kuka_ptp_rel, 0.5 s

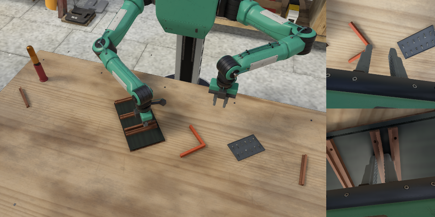R joints 70 14 -76 70 -110 92 -74, 678 -42 30, -1 0 -100, 79 61 -1, 13. L joints 101 50 -97 99 97 -90 48, 604 283 211, 0 0 -100, -1 100 0, 31. Torso joints 568. Base. Camera 1424 278 1122, -61 -19 -77, -30 95 0

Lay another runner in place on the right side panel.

R: PTP_REL {A1 -0.20, A2 -0.24, A3 -0.17, A4 -0.54, A5 -0.12, A6 -0.36, A7 -0.23}
R: GRIP(0.2)
L: PTP_REL {A1 -0.05, A2 -0.09, A3 -0.01, A4 -0.22, A5 0.02, A6 0.00, A7 -0.13}
